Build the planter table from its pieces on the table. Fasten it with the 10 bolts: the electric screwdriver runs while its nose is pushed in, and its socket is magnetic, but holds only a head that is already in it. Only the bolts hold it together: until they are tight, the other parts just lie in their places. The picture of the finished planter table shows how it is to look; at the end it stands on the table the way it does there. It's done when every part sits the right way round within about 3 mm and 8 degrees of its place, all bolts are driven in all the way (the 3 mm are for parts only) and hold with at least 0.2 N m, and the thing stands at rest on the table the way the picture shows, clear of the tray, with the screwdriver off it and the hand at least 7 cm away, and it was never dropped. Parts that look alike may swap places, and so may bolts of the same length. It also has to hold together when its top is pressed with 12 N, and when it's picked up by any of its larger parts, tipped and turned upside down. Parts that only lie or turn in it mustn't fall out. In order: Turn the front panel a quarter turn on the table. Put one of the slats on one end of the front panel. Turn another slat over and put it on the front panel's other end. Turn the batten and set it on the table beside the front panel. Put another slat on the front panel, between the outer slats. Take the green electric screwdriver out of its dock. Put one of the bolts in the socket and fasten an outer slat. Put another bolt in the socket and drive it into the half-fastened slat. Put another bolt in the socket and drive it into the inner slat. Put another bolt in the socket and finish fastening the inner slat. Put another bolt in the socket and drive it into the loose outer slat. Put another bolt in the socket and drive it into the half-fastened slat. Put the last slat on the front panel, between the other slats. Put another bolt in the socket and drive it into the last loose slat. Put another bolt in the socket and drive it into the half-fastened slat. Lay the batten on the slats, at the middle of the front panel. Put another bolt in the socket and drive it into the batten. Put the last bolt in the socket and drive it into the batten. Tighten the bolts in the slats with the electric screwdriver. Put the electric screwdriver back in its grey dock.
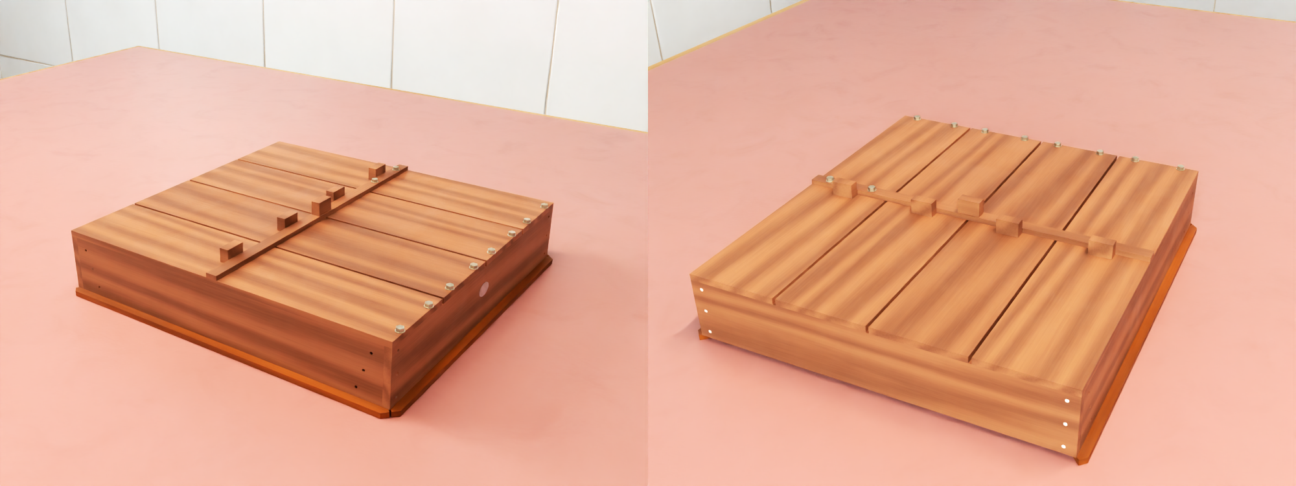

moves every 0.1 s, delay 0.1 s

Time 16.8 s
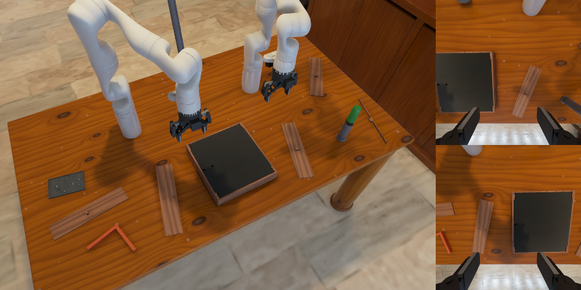C555 R479728419500600500589500545085e411631455 L561729468500600500589500545086e554628544

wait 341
R501501499 L500500500500499500500
R503503497 L499501501500497500500
R507509493500500500488 L497504502500493500496
R513518486 L494507503500487500500
R519527479500500500475 L491509504500483500492
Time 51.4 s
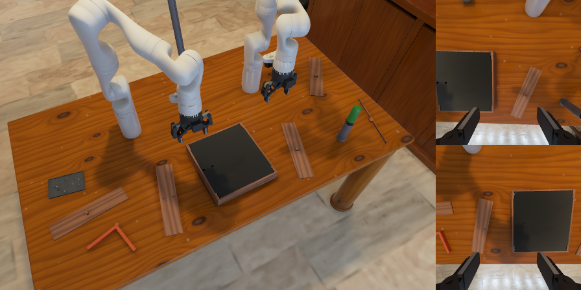C555 R481729418500600499589500545085e412632453 L560729468500600500587500550086e554628544

R525532475 L490509504500481500500
R528535473500499500483 L490510504500479500496
R529537472 L491511505500479500500
R529538471499500500488 L490510505500479500496
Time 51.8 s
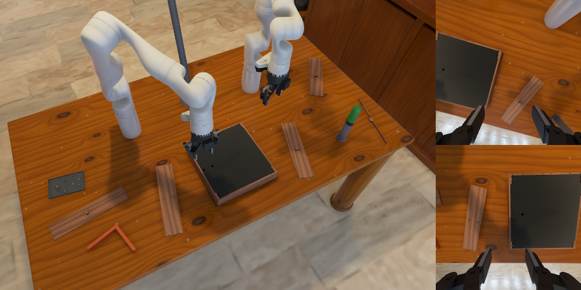C555 R490743408499600500589501546045e423639438 L556734470500600500569500572073e553628544

R529536471499500499500 L491510505500479500500
R528535471499500499488 L491510504499480500496
R527536472 L491511504500480500500
R526535475500499500492 L490510505500480500497
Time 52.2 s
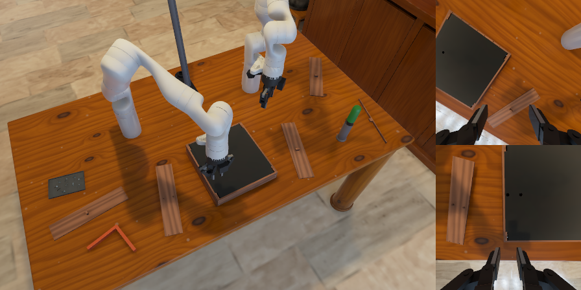C555 R503758395499600500589501546018e436652425 L552738472501600500543500590065e552627544

R524530476 L490511505500479501500
R519522481 L490510504499479501496
R512514489499500499500 L490510504500480500500
R506506495 L490510505500480500496
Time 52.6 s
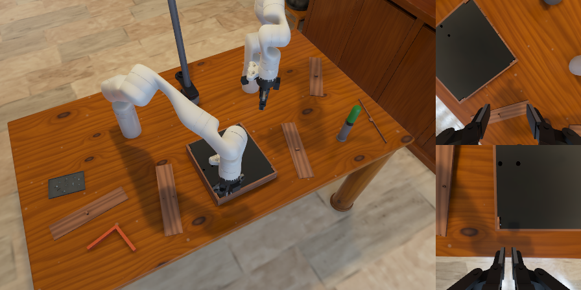C555 R512772385499600500588501547010e446666416 L548743474500600500512500599058e551627544

R502501497 L490510504500480500500
R501500500500500499503 L491510504500480500496
R500500500500500500503 L491510504500480500500
R499500500500500500503 L491510505499480500496
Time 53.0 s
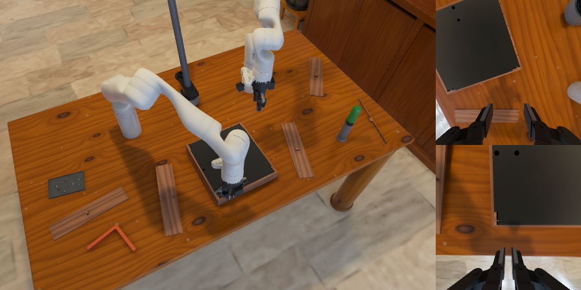C555 R514773383500600500589500547011e448667415 L544747476500600501482499598051e551628543

R500500500500500500496 L490509505499480500500
L490508504500480500496
L490509504500480500500
L490510504500480500496
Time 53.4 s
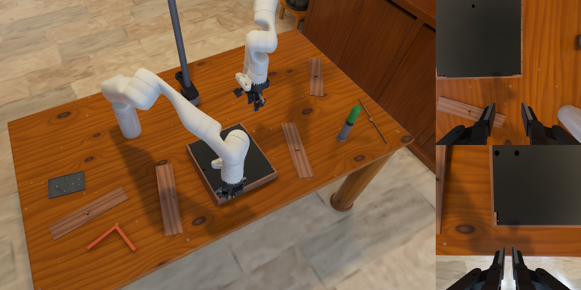C555 R514773383500600500589501546007e448667415 L539752478500600501453500588043e550628542

L490510505500480500500
L491510505499480500496
L491509505499480500500
L491509504500480501496
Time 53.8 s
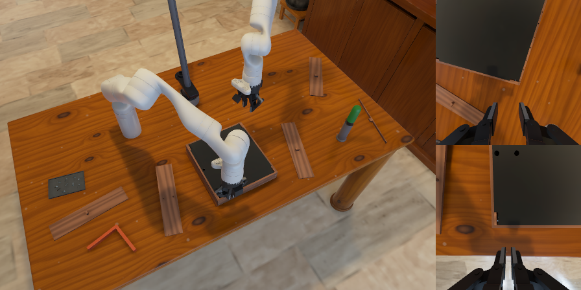C555 R514773383499600500589501547008e448667415 L535756480501600500428500569035e549628541

L491510504500480501500
L491511505500481500496
L491509505500481500500
L491509504500480500496
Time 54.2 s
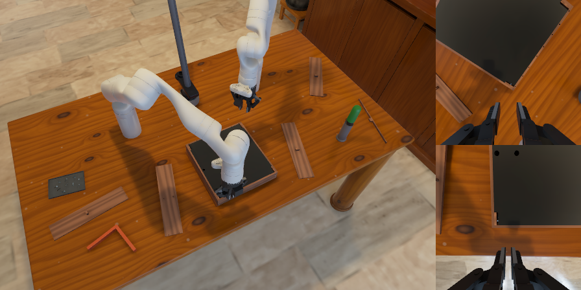C555 R514773383499600500589501547008e448667415 L531761482500600501411500545028e547628538

L491509505500480500500
L490509504499480500496
L490510504499480500500
L490510505500480500496
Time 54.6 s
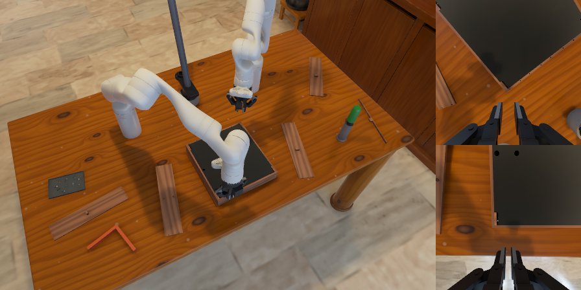C555 R514773383499600500589501547008e448667415 L527764484500600500401500516020e545629536

L490510505500480500500
L490510505500480500496
L490510505500480500500
L491509504500480500497
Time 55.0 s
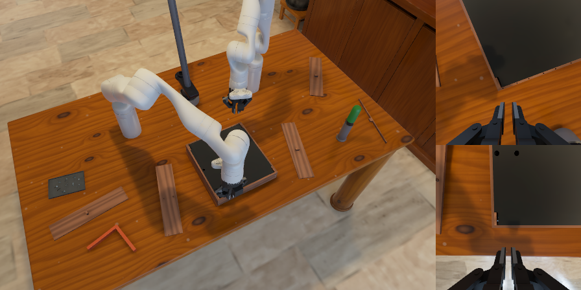C555 R514773383499600500589501547008e448667415 L523769486500600500401500485013e543629533

L491509504500481500500
L493508504500484500500
L495505502500490500500
L498502501500495500500
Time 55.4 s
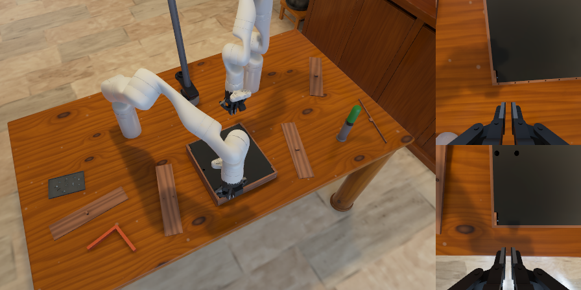C555 R514773383499600500589501547008e448667415 L519773488500600500409500458009e539630531

hold
L500500500
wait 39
L500501500
R499502501 L500503500
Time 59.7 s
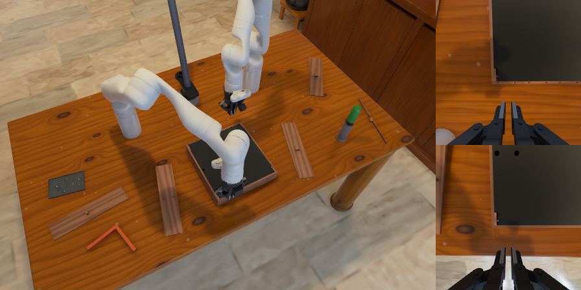C555 R514773383499600500589501547008e448667415 L518774488500600500411500454009e539630530

R499508501 L500509500
R499515501 L500516500
R499523501 L500522501
R500526501 L500526500
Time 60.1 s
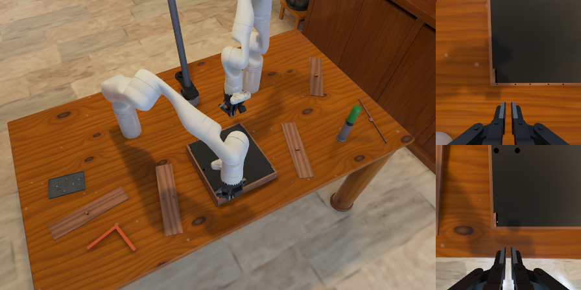C555 R514777384499600500589501546008e448668415 L518777488500600501411500454009e537632527

R500527501 L500527499
R499525501 L501525499
R498521502 L502520499499499500500
R498513503 L502513496
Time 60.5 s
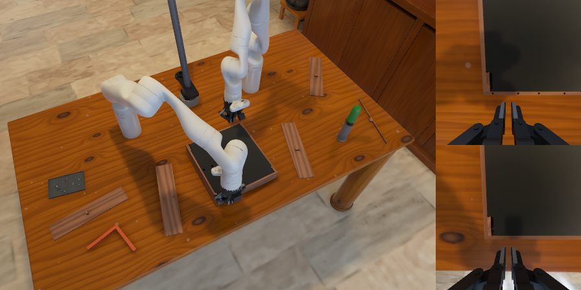C555 R514788384499600500589501547008e450673412 L518789488500600501411500454009e533636515

R497507505 L503507495500500500500
R494503506500501500500 L506502494500502500500
R489500507500505500500 L511500495500505500500
R481499508500510500500 L517499496500509500500
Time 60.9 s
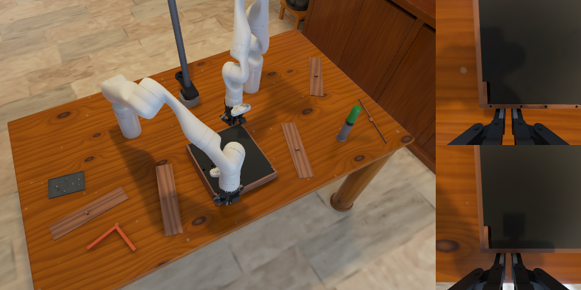C555 R512792386499600500589501546008e450673412 L520793486500600501411500454009e532639510

R474500511500514500500 L522499496500514500500
R470500514500516500500 L526499494499517501500
R468500517501517500500 L528499492499518501500
R467501520501518500500 L529499489499518500500
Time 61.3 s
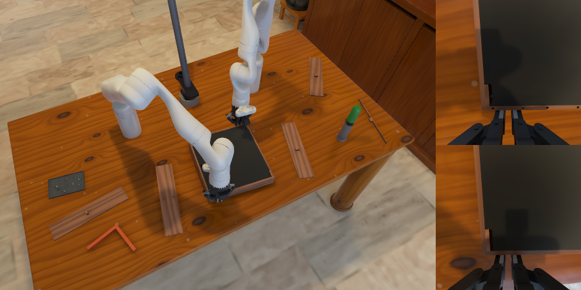C555 R502792389500600499596501528008e444665415 L529792485500600501404500472009e540638509

R469501521501519500500 L526500486499518500500
R471501523501519500500e492480518 L526501485499519500500
R472501525501519500500 L526500481499519500500
R473501527501518501500 L524499480499519500500
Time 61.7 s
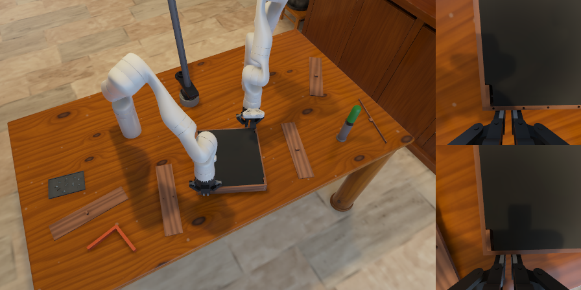C555 R489792396500600498600500501008e439656421 L541793481500600501400500499009e551639507

R474500529501518501500 L521499478499518500500
R476500530501518500500 L519500478499519500500
R478500531501518500500 L518500476499519501500
R480501533501519500500 L517501474499519501500
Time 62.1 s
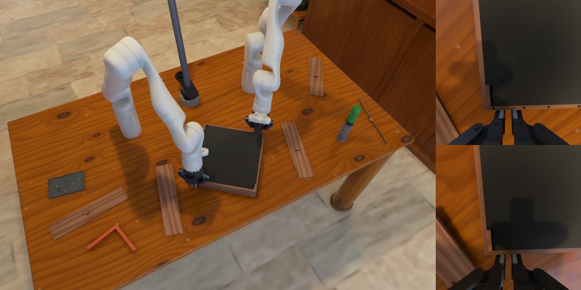C555 R477791406500600499596500473008e436649430 L550792474501600501404500527009e561642505

R482501533501519500500 L514501473499519500500
R483502535501518500500 L512501471499519500500
R485502535501518500500 L510501471499519501500
R488501537501518500500 L508500471499519501500
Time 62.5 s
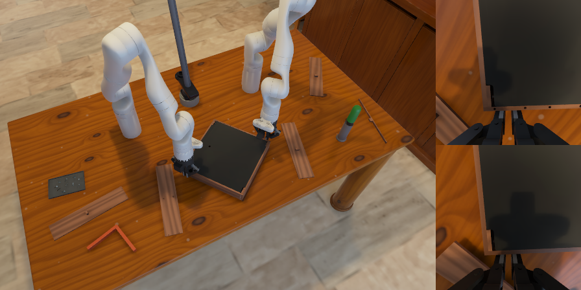C555 R469792419500600499585500447008e435643438 L557793464501600501415500552009e570646502

R490501538500518500500 L506500470499519500500
R492500538500518500500 L504500470499519500500
R495500537500518500500 L501500471499519500500
R497500534500518500500 L499500472499519500500
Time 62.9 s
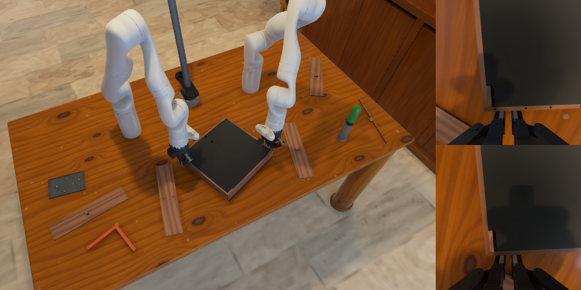C555 R463792435499600500568500427008e437640448 L561793452500600501432500573009e577651498

R497500530500515500500 L498499476500516501500
R498499522500511499500 L499499481500512501500
R498499512501507499500 L501499489500507500500
R497499504501503500500 L502499496499503500500
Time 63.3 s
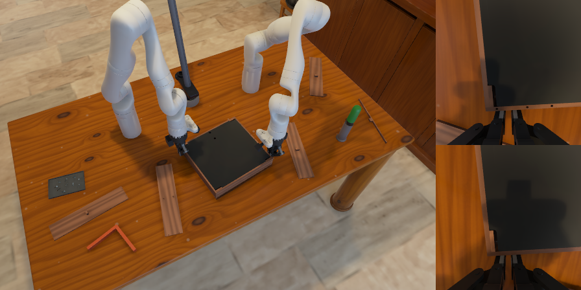C555 R461792446500600499550500413008e439638457 L562793443500600501450499587009e581656493

R496494500 L503494500
R496485499 L504485502
R498476498 L503475501
R498470498e469486521 L502469501
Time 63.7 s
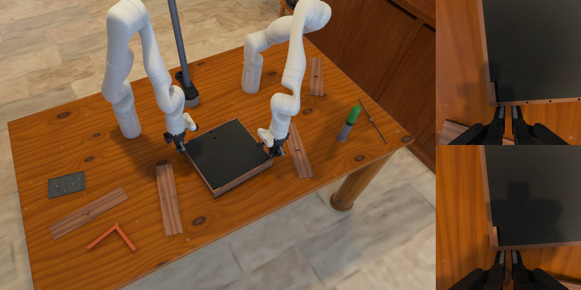C555 R460789447500600500547500412008e435635459 L563790442500600500453500588009e582654495

R499468499500500500500 L501467500
R499470500 L501470501
R499477499 L501477501
R500487498 L501487501
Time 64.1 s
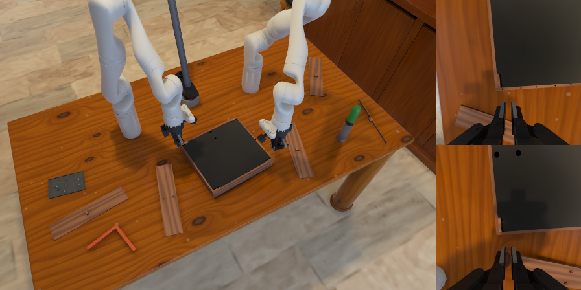C555 R459776447500600500547500412008e421630468 L563776443500600500453501588009e581648503

R500495499 L500495500
hold
hold
R500500500 L500500500
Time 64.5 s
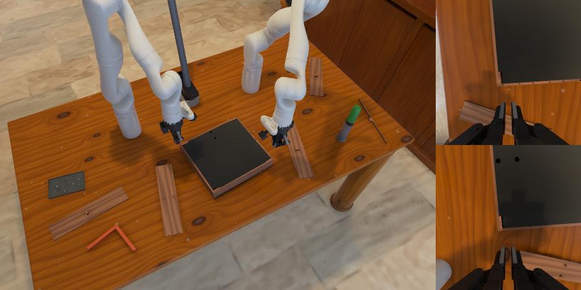C555 R459772447500600500547500412008e418629470 L564772443500600500453500588009e580647505

hold
hold
L500500500500501500500
hold
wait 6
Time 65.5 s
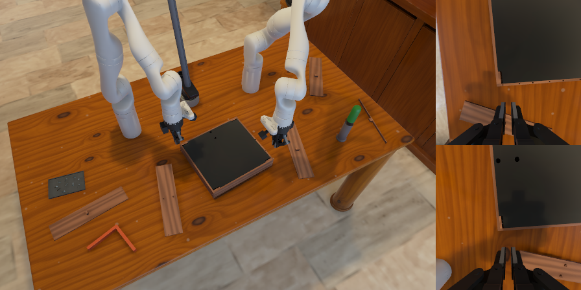C555 R459772447500600500547500412008e418629470 L564772443500600500453500589009e581647505

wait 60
R500500500500501500505
R500500498500503500500 L503501501500501500500
R499500494500505500530 L508503503500502500506
R498499486500514500500 L521506508500506500500
R497499477500523500539 L533509512500511500514
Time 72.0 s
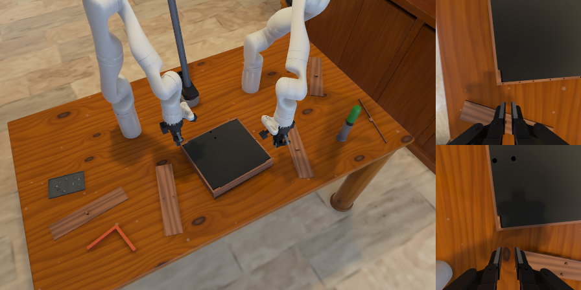C555 R459772446500600500543500410032e418629469 L565773443500600500455500589009e581647505

R496499470500530500500 L544512517500514500500
R495498465500534500530 L548514518500515500506
R494498464500535500500 L547513517500514500500
R494498463500536500500 L538511515500513501500
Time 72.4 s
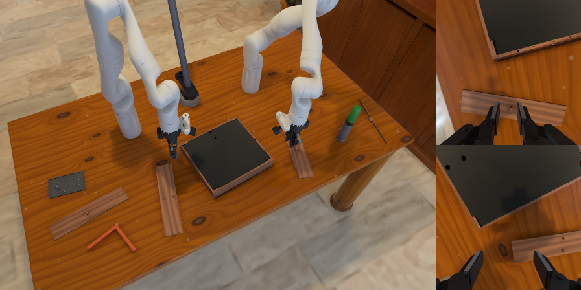C555 R457771434500600500502500400085e421630466 L583778449501600500473500596030e592649511

R494499464500536500500 L524506510500509500500
R495498463499536500500 L513503506
R495498463500536501500 L504501502500501500500
R495497462500536500500 L503500501500500500504
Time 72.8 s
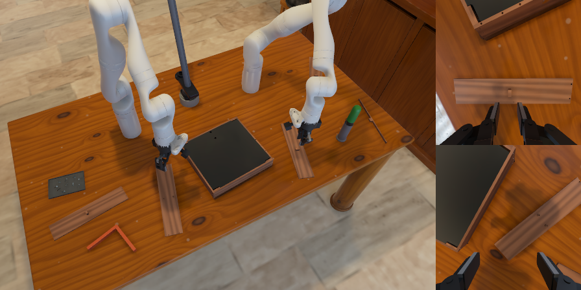C555 R454770418500600500450500414085e425632461 L594781454500600500486500599029e600651515

R494497464500535500500
R495497466500534500500
R496498468499531500500 L499500500500500499497
R496500473499527500500e515508490
